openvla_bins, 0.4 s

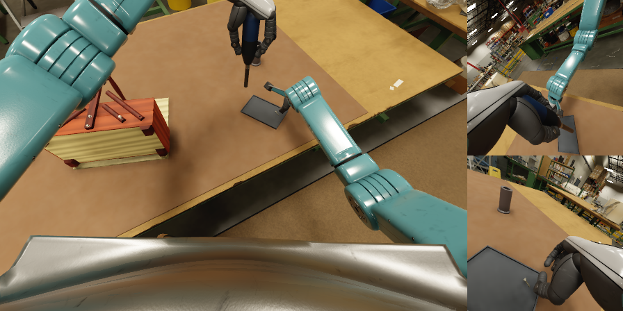R 183 -173 720, -20 30 93, 62 -70 36, 5, tips 18 32 106, 18 62 108, 7 43 74. L 40 -237 453, 0 48 88, -100 -3 1, 28, tips 16 -19 124, 23 -61 125, 7 -61 125. Base. Camera 1352, 0 -46 -89

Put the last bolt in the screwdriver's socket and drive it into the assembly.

112 142 140 128 133 139 15 128 128 128 128 128 128 128 128 128 128 128 128 128 128 128 32 128 128 128 128 128 128 128 128 128 128 128 128
